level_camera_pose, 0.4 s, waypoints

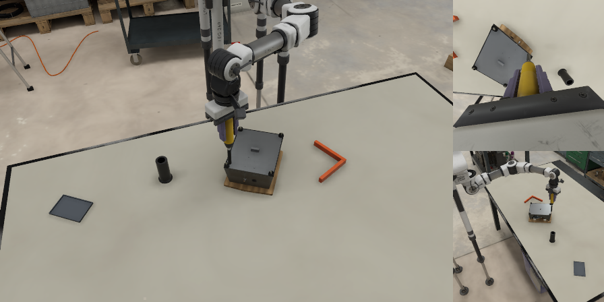R -21 710 761, 1 100 0, -80 0 -61, 30. Base. Camera 954, -3 72 70, 100 4 0
R495677440501600500420500439030 B500500500

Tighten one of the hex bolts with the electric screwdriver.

R493677444501600500420500439020
